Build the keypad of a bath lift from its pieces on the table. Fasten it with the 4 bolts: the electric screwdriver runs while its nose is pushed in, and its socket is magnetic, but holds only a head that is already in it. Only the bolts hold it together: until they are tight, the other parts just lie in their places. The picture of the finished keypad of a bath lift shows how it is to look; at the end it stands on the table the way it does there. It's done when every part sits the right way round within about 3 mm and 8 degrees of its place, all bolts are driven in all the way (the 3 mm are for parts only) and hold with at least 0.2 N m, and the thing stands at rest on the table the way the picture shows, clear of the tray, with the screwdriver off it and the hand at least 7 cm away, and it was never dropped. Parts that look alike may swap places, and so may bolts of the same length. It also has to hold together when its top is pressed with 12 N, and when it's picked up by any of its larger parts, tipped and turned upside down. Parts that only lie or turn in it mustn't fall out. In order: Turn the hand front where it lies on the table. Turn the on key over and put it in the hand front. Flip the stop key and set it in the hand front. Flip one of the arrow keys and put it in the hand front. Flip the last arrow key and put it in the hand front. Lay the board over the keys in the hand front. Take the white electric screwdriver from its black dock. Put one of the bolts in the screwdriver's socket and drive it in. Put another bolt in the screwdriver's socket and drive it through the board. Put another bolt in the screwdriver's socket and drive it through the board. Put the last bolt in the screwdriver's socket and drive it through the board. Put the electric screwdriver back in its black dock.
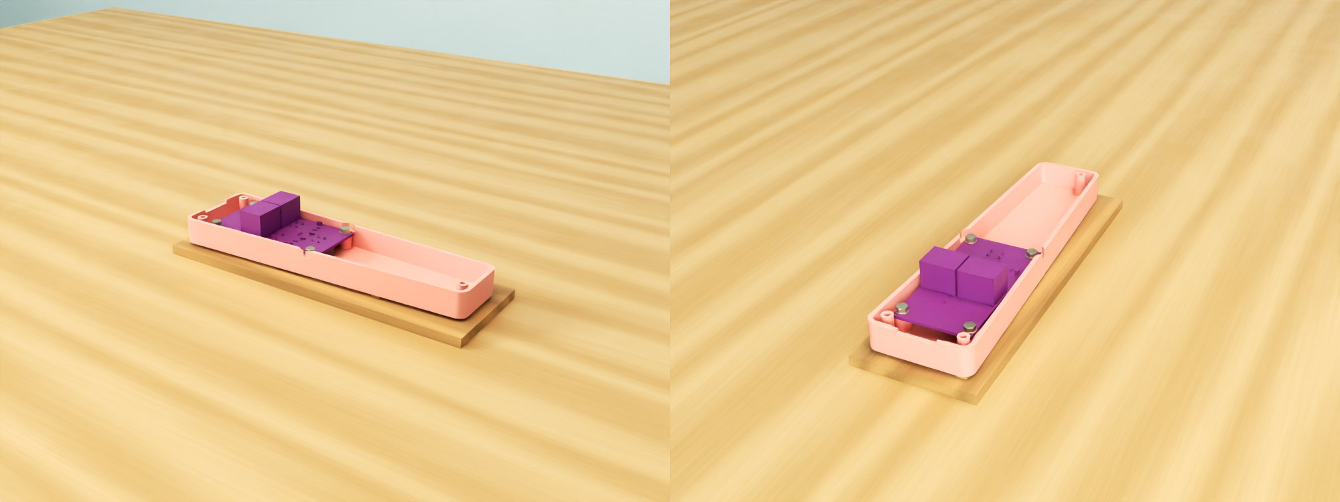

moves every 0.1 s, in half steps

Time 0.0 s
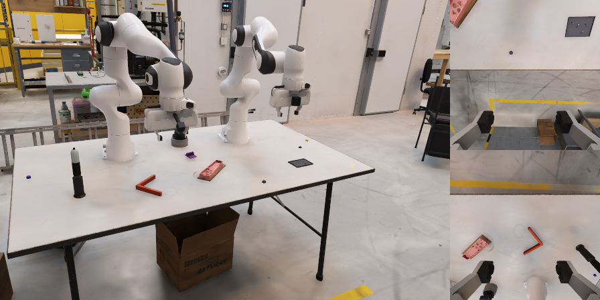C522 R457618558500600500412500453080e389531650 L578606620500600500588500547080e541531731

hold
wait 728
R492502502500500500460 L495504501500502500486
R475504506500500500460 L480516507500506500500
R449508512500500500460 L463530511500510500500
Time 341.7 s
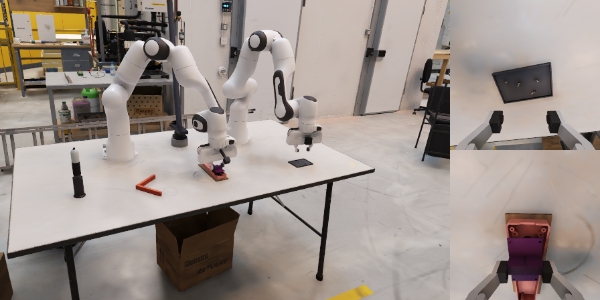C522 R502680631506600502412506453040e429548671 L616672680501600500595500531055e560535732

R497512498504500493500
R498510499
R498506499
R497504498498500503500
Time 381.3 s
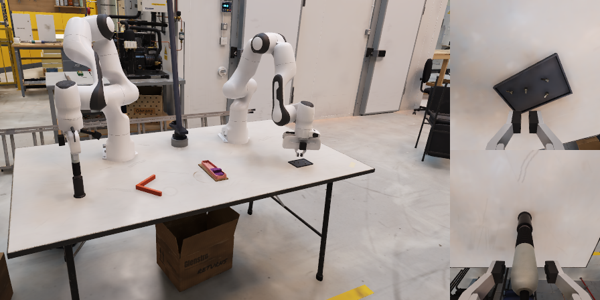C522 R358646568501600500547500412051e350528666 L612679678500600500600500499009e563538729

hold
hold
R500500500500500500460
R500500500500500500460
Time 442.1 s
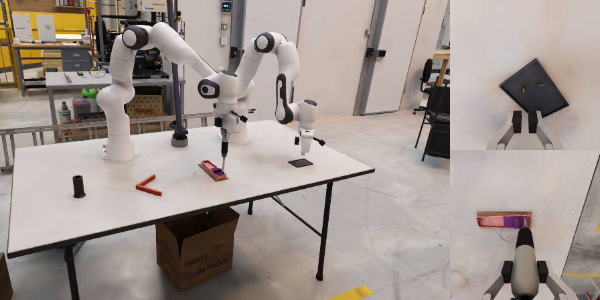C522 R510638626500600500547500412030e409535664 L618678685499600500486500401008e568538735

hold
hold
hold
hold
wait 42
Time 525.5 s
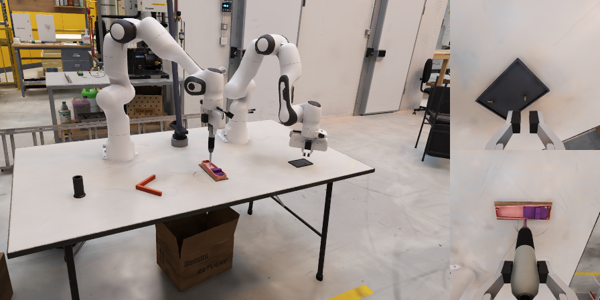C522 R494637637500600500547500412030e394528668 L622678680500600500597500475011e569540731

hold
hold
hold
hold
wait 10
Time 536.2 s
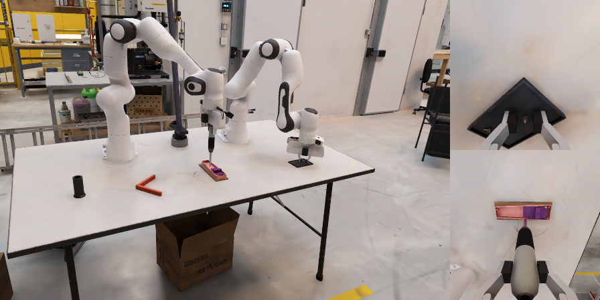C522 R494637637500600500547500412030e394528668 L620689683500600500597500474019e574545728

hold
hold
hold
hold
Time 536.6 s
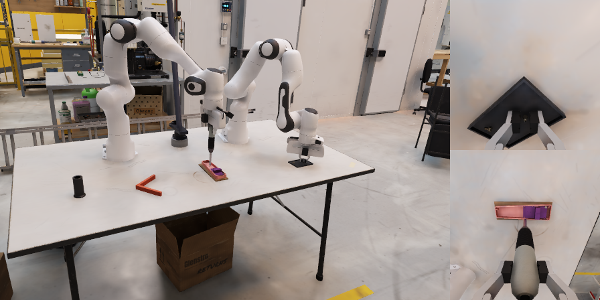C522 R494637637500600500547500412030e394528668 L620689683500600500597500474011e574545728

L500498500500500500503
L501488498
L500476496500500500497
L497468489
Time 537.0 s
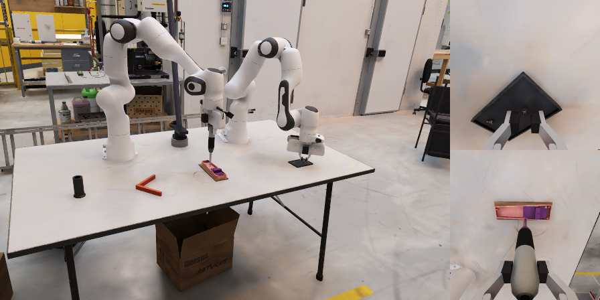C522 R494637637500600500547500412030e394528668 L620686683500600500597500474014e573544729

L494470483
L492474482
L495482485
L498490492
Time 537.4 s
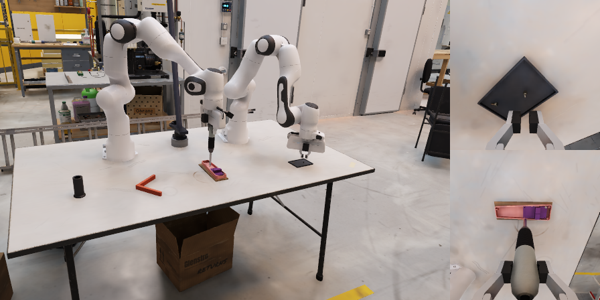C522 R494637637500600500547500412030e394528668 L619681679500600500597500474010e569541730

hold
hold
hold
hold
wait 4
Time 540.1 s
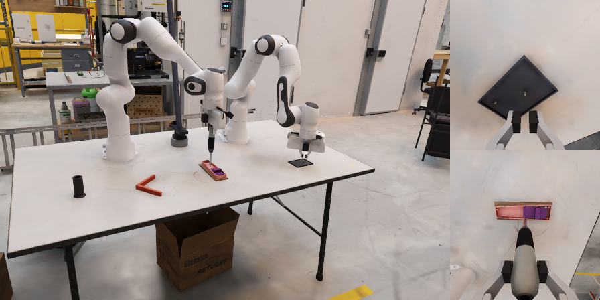C522 R494637637500600500547500412030e394528668 L619680679500600500597500474010e569541730

hold
hold
hold
hold
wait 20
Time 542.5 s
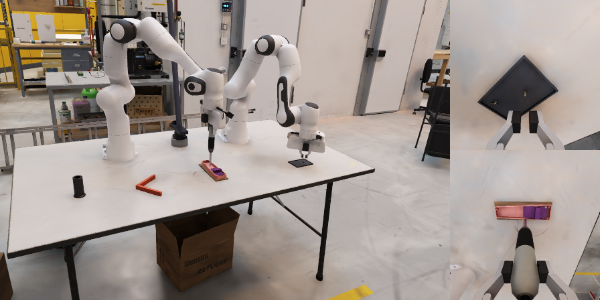C522 R494637637500600500547500412030e394528668 L619680679500600500597500474010e569541730

hold
hold
hold
hold
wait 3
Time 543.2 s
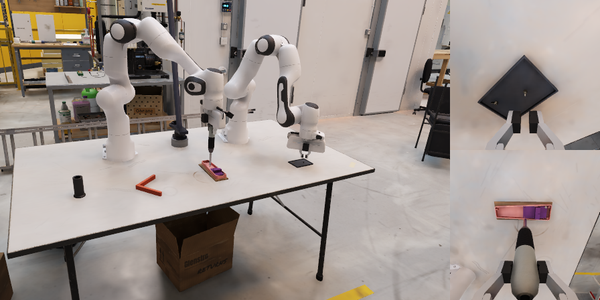C522 R494637637500600500547500412030e394528668 L619680679500600500597500474010e569541730

hold
hold
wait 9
L498502499
R502506501 L498514499
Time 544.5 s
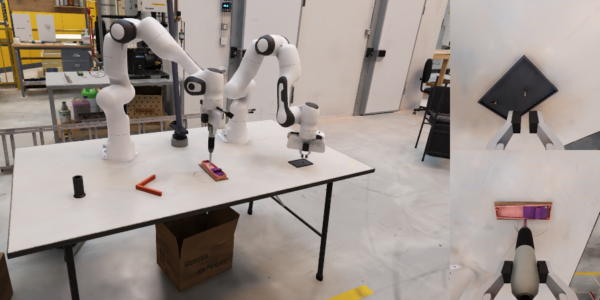C522 R494637637500600500547500412030e394528668 L619680679500600500597500474010e569541730

R502512501 L500528500500502500500
R501514503 L500534500500504500500
R500508500 L500530500
R500504500 L499522502
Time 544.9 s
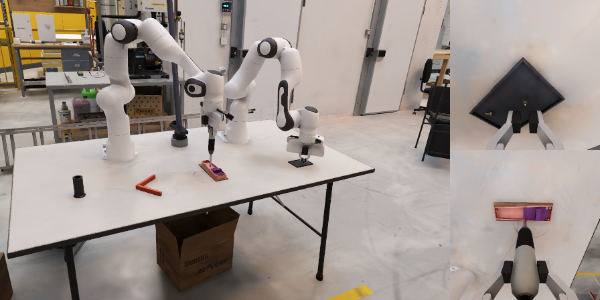C522 R494640638500600500547500412030e396529668 L619687679500600500596500472010e573545727

R500504500 L499516502
R500504500 L500508500
R500504500 L500506500
L502502501
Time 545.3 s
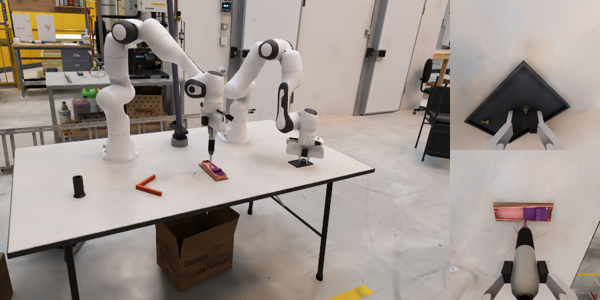C522 R494640638500600500547500412030e396529668 L619689679500600500596500472010e574546726

hold
hold
hold
hold
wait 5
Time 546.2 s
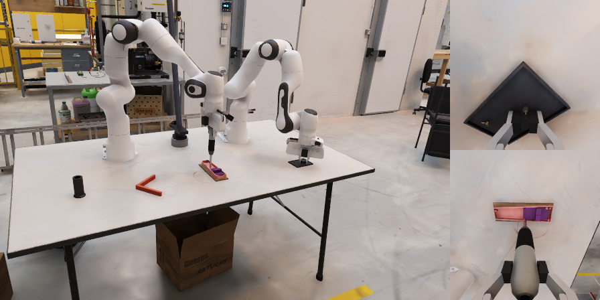C522 R494640638500600500547500412030e396529668 L619689679500600500596500472010e574546726

L500500500500500500490
hold
hold
hold
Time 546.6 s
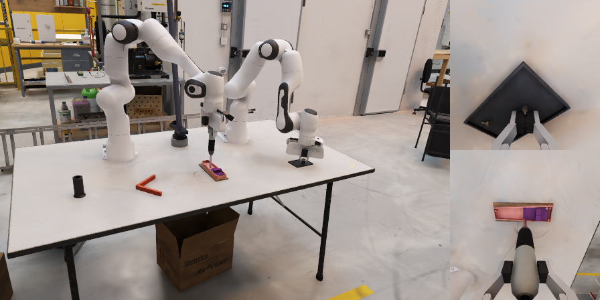C522 R494640638500600500547500412030e396529668 L619689679500600500596500472002e574546726

hold
hold
hold
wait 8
R498502503
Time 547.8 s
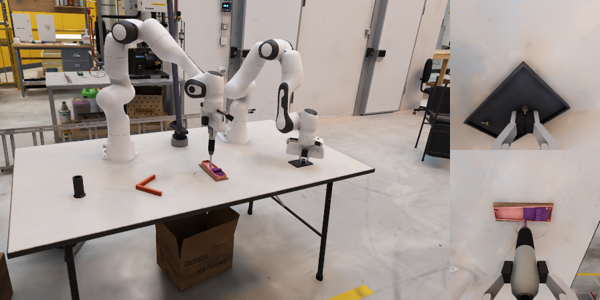C522 R494640638500600500547500412030e396529668 L619689679500600500596500472002e574546726

hold
R496500502
R498500499
R499500497
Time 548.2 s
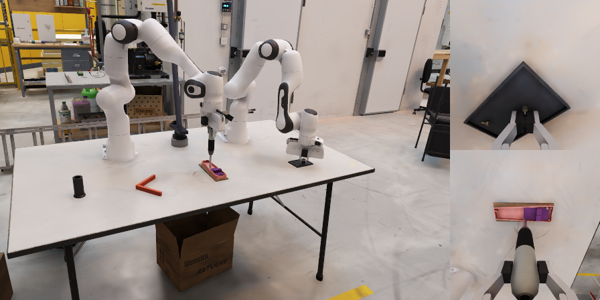C522 R493641638501600500547500412030e396529668 L619689679500600500596500472002e574546726

hold
R502498497
hold
R503498499
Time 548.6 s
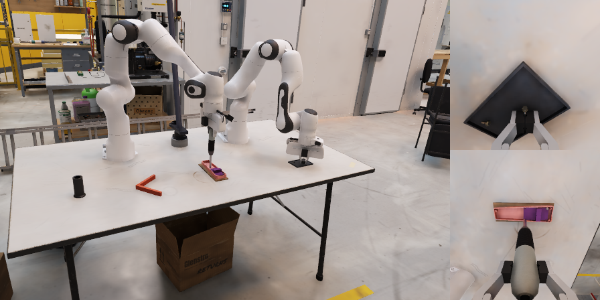C522 R494641637500600501547501412030e396529667 L619689679500600500596500472002e574546726

R503498502
hold
R501498503
hold
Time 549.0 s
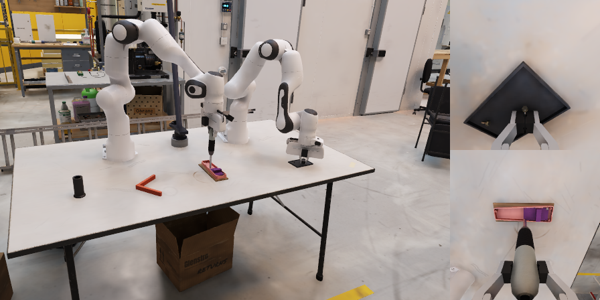C522 R494641638500600500547500412030e396529668 L619689679500600500596500472002e574546726

R498498503
hold
R497500501
hold
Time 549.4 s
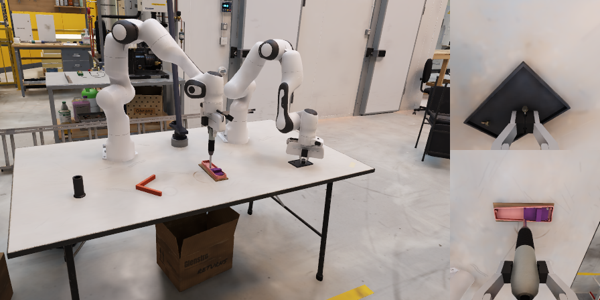C522 R494641638500600500547500412030e396529668 L619689679500600500596500472002e574546726

R499498497
R501498498
R501500498
hold
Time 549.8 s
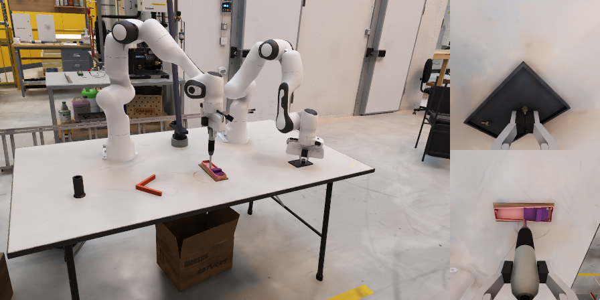C522 R494641638500600500547500412030e396529668 L619689679500600500596500472002e574546726

hold
hold
hold
hold
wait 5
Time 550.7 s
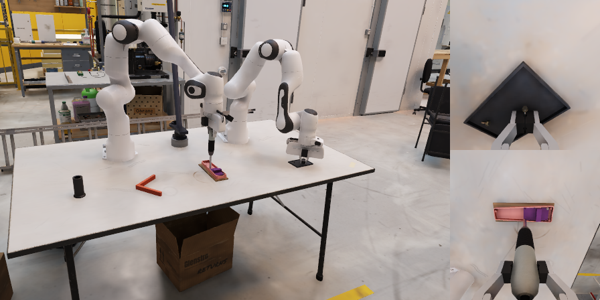C522 R494641638500600500547500412030e396529668 L619689679500600500596500472002e574546726

hold
L498494499
L497478498
L490458494501496503500
L473438487502488508500
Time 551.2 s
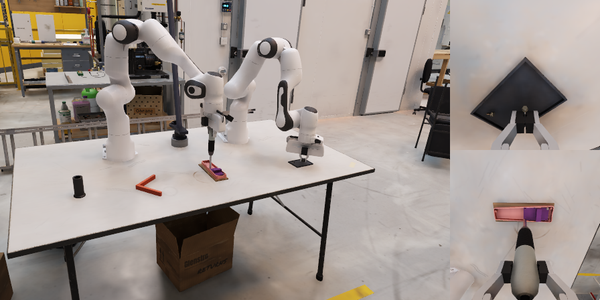C522 R494641638500600500547500412030e396529668 L618685679500600500596500473002e571543728

L452430479504480514500
L432438469508472518500
L415458464512464523500
L403478459514458527500
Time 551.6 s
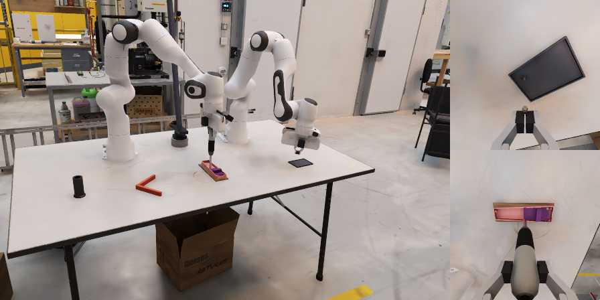C522 R494641638500600500547500412030e396529668 L605673673487599503599513493002e562536732

L400492457518456529500
L399500459518454532500
L400500457518454529500
L400500457518456529500
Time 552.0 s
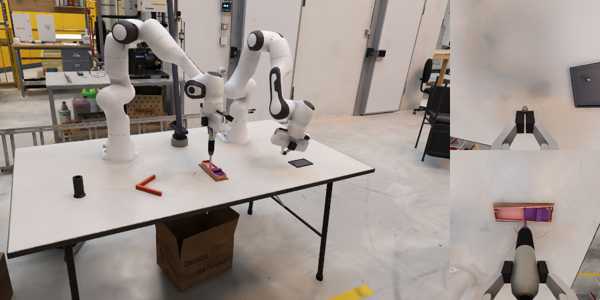C522 R494641638500600500547500412030e396529668 L585671664466594507591531529002e559537728

L401500456522458529500e509514477
R500502500 L402500454524458530500
R500504500 L402498454525458529500
R500506500 L399498455528460528500
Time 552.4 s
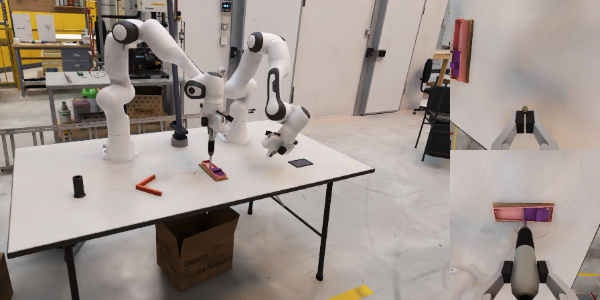C522 R494642638500600500547500412030e397529667 L564671655446584508570539560002e560539723

R500506500 L399500455530462527500
R500508500 L401500456532464528500
L401496456534464529500
R498508499 L403496457537464528500
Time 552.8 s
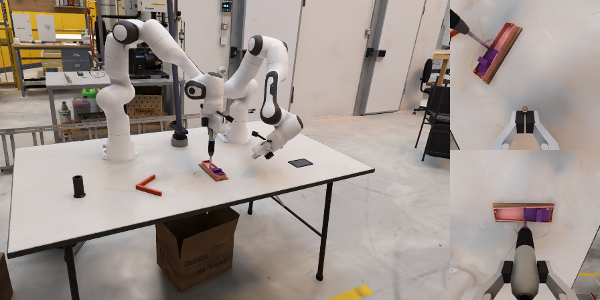C522 R494642638500600501547500412030e397529667 L544670646429569509543533584002e561544717

L401498456537466528500
L401498456537468528500
L401500456537470528500
L403506457533472526500
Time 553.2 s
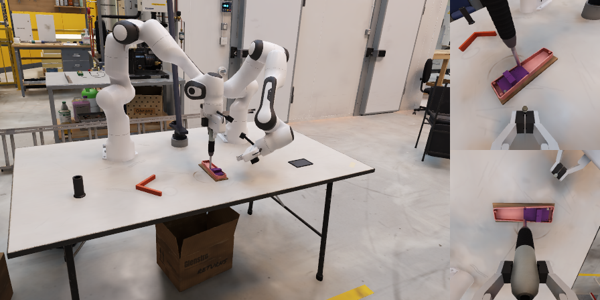C522 R494642638500600501547501412030e397529667 L524670636415552507517514598002e562551709

R499508502 L408514460527478521500
R499510502 L419522468520486514500
L433526479511492509500
L450528491
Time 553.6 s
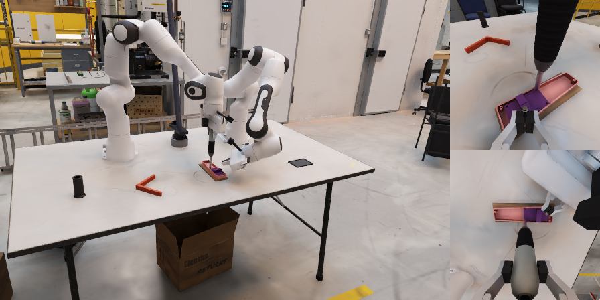C522 R494642638500600500547500412030e397529667 L507674630409541505505500600002e561559701

R500508500 L462524498
L476520502
L489516503
L499510502
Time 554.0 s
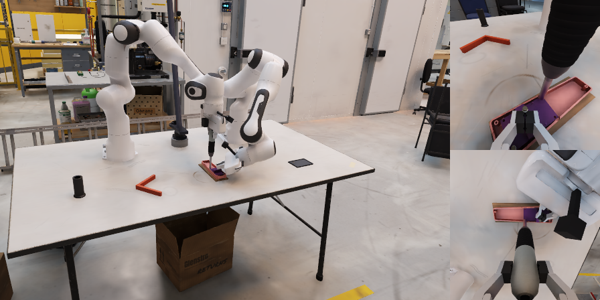C522 R494642638500600500547501412030e397529667 L502677629409540504505500600002e561562698

L502508501
R499508502 L502506501
R500510500 L500506500
hold
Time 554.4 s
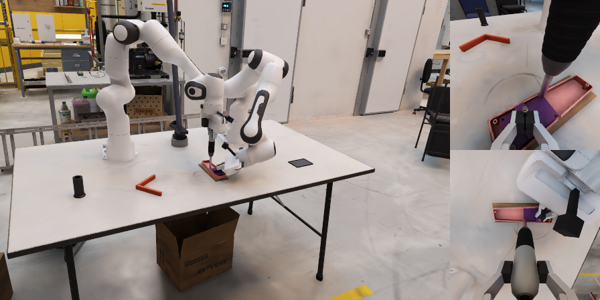C522 R494643638500600500547500412030e398530667 L502679630409540504505500600002e561562698

R498508499
hold
hold
R500508500
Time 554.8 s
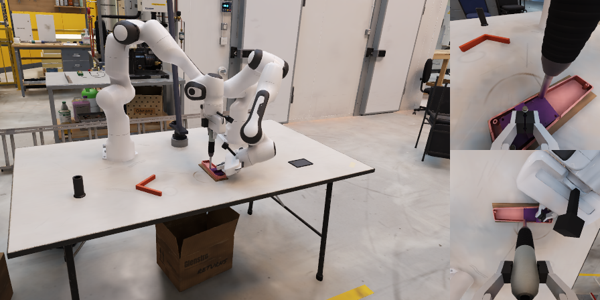C522 R494643638500600501547501412030e398530667 L502679630409540504505500600002e561562698

hold
hold
R500508500
hold
